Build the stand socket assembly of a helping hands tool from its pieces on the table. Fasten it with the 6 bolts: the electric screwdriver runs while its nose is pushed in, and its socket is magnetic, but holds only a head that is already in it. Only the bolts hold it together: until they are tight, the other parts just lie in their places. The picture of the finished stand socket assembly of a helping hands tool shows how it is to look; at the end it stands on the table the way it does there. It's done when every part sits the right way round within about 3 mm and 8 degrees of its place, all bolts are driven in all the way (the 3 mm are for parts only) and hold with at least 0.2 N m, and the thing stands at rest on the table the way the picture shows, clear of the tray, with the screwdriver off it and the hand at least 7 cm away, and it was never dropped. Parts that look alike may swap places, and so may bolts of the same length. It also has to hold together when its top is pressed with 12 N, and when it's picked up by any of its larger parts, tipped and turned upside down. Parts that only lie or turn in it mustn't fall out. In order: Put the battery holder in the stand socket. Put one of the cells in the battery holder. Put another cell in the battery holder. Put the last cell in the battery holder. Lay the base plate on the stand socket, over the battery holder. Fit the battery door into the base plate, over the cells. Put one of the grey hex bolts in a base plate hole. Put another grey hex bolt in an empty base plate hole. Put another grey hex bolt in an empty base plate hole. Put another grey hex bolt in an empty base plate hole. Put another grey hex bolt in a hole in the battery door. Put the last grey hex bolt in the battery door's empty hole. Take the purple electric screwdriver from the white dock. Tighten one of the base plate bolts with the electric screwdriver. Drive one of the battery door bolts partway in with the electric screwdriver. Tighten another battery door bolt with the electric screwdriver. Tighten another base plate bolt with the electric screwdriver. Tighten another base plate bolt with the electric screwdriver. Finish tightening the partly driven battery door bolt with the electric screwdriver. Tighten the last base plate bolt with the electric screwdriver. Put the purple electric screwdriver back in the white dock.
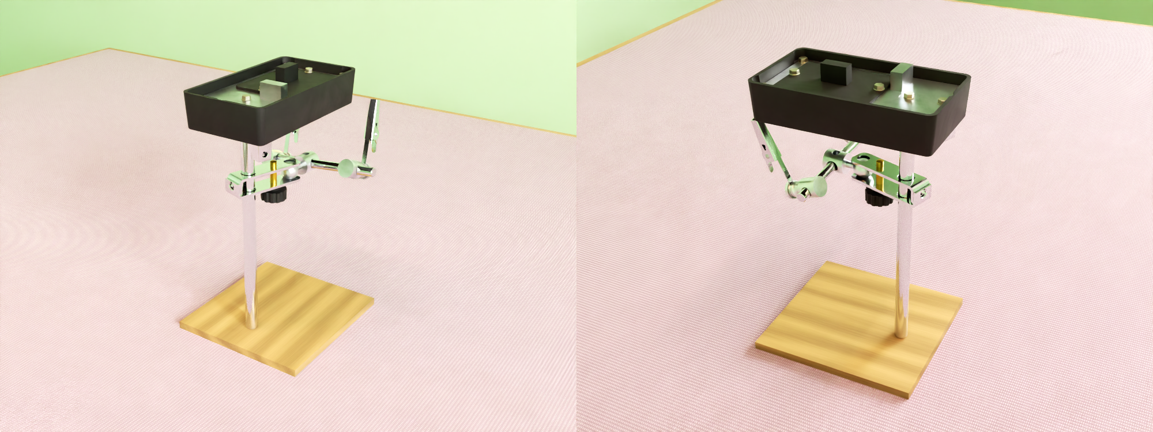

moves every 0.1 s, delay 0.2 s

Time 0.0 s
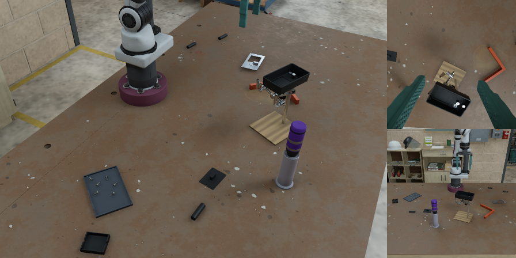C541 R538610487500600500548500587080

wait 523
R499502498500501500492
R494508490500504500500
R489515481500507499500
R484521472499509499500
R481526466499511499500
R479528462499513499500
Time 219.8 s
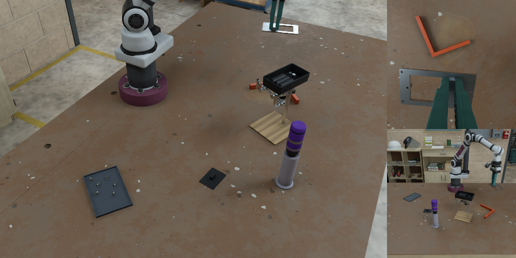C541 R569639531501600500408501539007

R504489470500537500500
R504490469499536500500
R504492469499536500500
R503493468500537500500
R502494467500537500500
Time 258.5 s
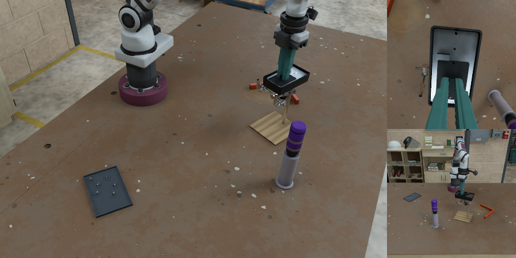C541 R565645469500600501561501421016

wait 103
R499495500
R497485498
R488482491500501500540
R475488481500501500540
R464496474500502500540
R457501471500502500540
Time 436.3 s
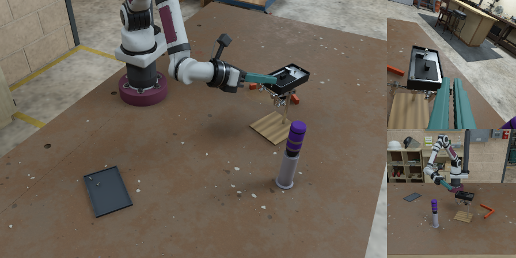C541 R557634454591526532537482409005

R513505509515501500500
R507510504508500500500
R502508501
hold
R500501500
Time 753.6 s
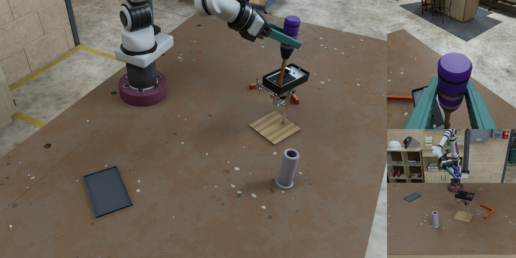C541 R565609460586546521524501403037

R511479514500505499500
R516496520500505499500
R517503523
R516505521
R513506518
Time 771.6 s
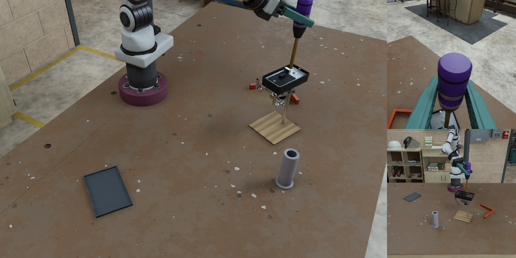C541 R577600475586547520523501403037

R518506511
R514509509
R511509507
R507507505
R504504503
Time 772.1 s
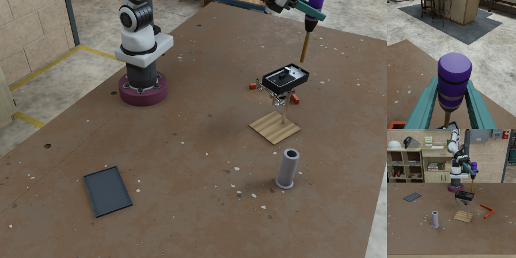C541 R584603480587546518519501402037

R502503502
hold
hold
R500500500
hold
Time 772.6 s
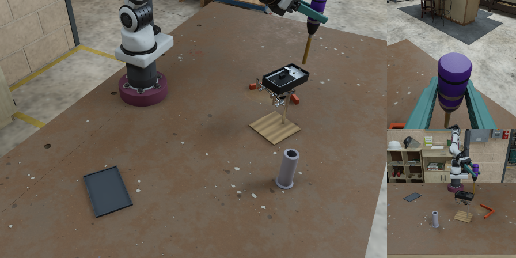C541 R586604481587546518519501402037

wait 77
R498501500
R494504499
R493505498
R495505499
R497504499
R499503500
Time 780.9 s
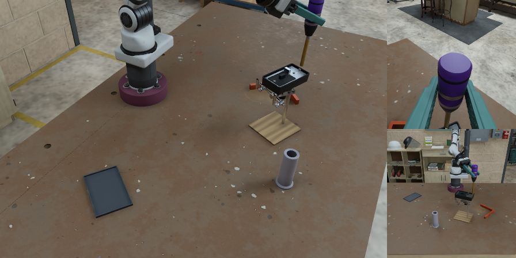C541 R584606480587546518519501402037

R500503500
R500502500
R499502500
hold
R500501500
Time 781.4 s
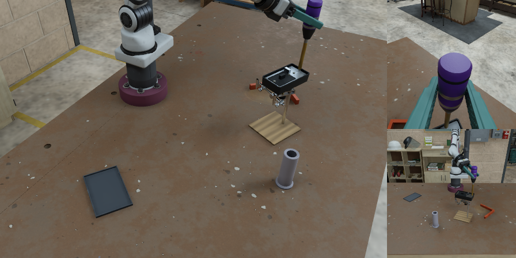C541 R583608480587546518519501402037

hold
hold
hold
hold
hold
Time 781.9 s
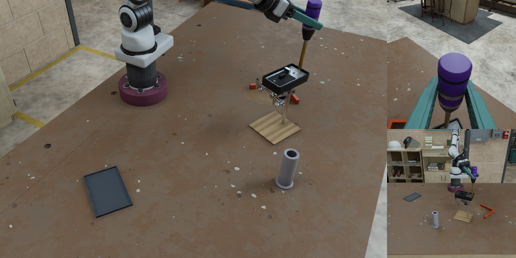C541 R583609480587546518519501402037

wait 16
R500501500
R500502500
R500502500
R500503500
R499503500
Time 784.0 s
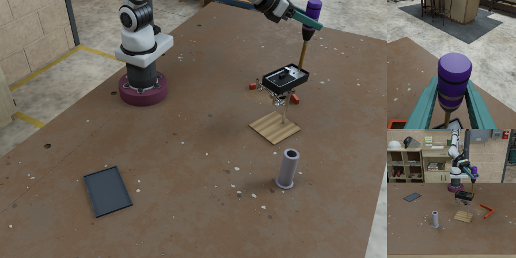C541 R583609480587546518519501402037

hold
hold
R500502499
R501502499
hold
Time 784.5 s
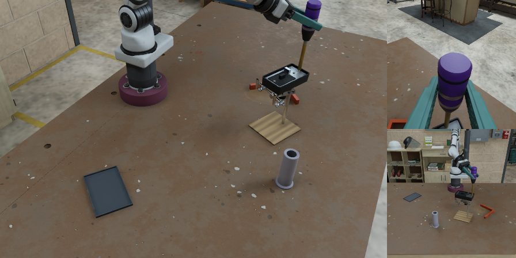C541 R583609480587545518519501402037

R501503500
R500503501
hold
hold
R500503500
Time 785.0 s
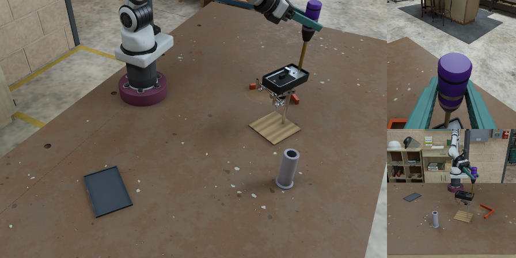C541 R583609480587546518519501402037

hold
hold
R500503499
R500504499
hold
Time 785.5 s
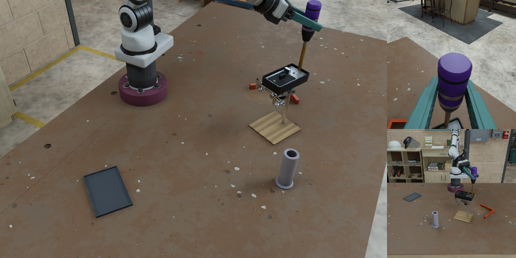C541 R583610480587546518519501402037

hold
R500504500
hold
R500504500
hold
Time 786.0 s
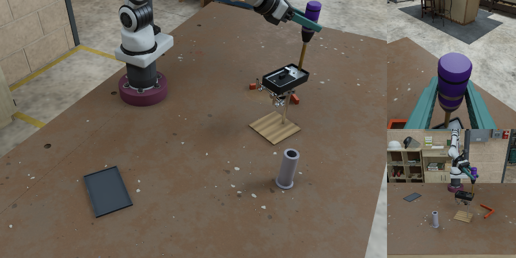C541 R583610480587545518519502402037

R500504500
hold
R500505499
hold
R499505499
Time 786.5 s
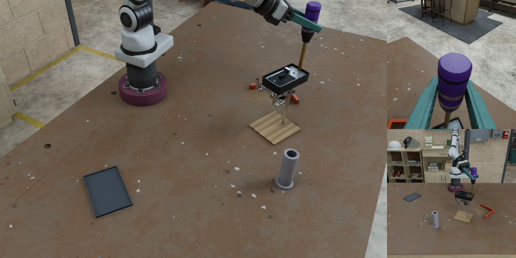C541 R583610480587545518519502402037

hold
hold
hold
R500505500
hold
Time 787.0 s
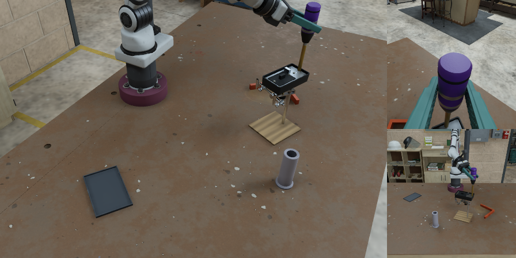C541 R583610480588545518519502402037

hold
hold
hold
hold
hold
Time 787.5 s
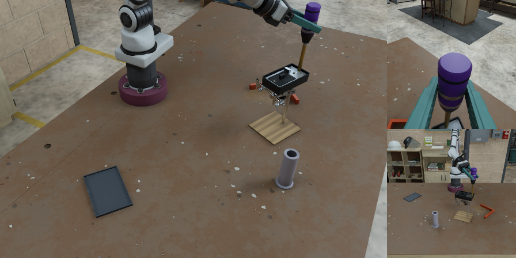C541 R583611480587545518519502402037

hold
hold
hold
hold
hold
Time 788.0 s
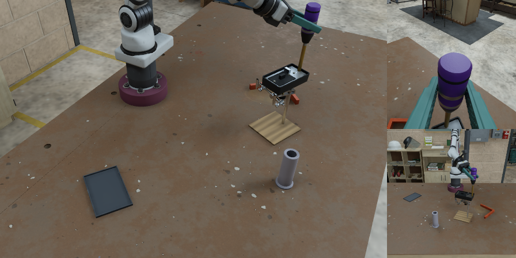C541 R583611480587545518520502402037

hold
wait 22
R500503500499497501500
R501499501499495501500
R501480501499496501500
R500462500
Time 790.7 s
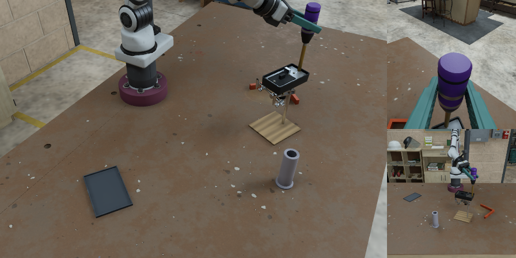C541 R583611480587545520522502402037

R499467500
hold
hold
hold
R500499500
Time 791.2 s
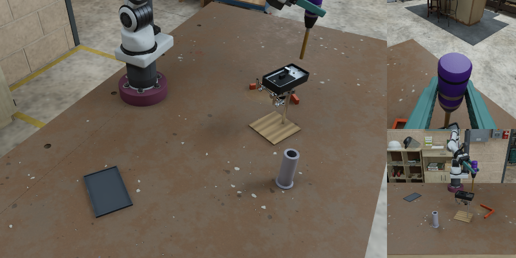C541 R583600481586546522524501403037

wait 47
R500498499
R500493492500502500500
R500488482500505500500
R500494468500508500500
R499503458499511500500
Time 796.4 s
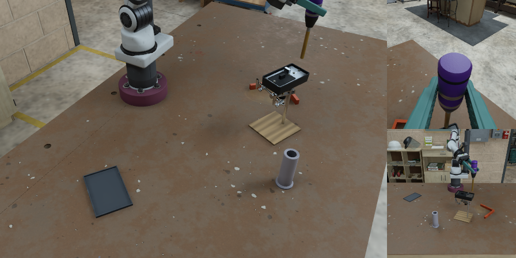C541 R583598478586546521523501403037

R497511453499512499500
R495514453499513500500
R494517453500513500500
R492518454500512500500
R490518456499512500500
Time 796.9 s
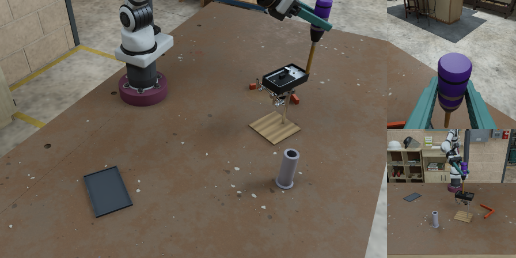C541 R582602454589547502501501400037

R489519457499512500500
R487521457499511500500
R486522457500511500500
R485523459500511501500
R484525461499511501500
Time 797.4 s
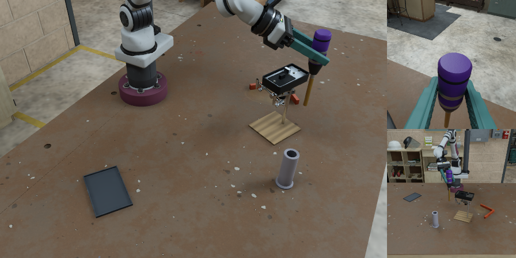C541 R577612433588546486484500401037

R485529465499510500500
R487534471500508500500
R492540483
R496544493
R499544499
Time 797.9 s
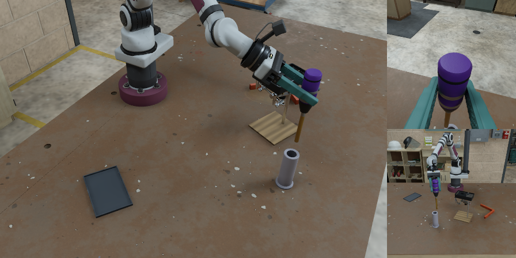C541 R570627415584546472468500405037

R499539500
R499532501
R499526500
R500521501
R500517501500501500500
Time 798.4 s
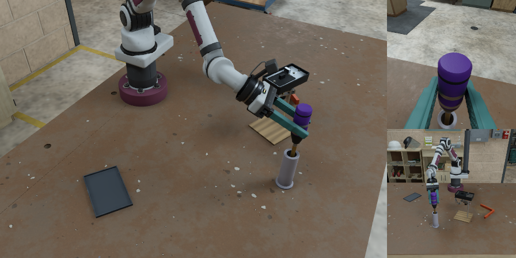C541 R569647414584547472468500405037

R500513501
R499511500
R499509500
R499507500
R500505501
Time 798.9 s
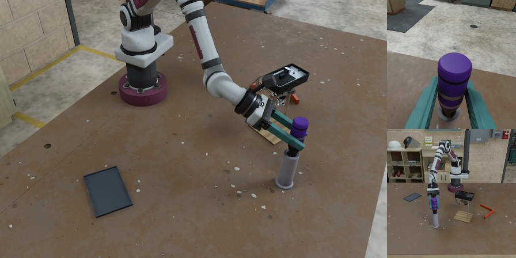C541 R569655414584547471467500406037

R500504500
hold
hold
hold
hold
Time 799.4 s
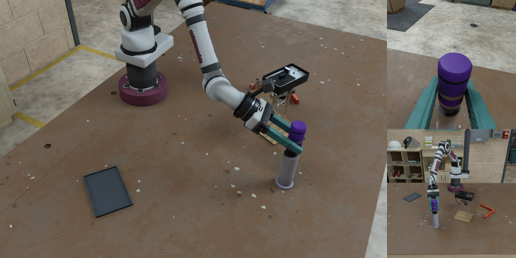C541 R569657414583547471467500406037

hold
hold
hold
hold
R501501500500500500523
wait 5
